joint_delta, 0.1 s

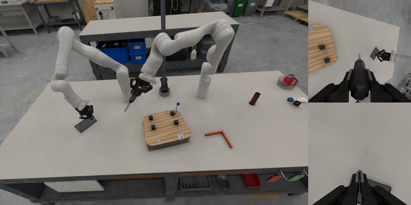R joints -83 44 -53 108 25 55 84, 334 -560 103, 0 28 -96, 90 -42 -12, 2. L joints 18 34 -55 68 15 62 -65, 400 -188 380, 1 -52 -86, 0 -86 52, 31. Camera 1043 -77 929, -71 -2 -71, 2 100 -5

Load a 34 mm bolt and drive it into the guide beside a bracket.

R502532451481446550543498 L499499499501499499500489
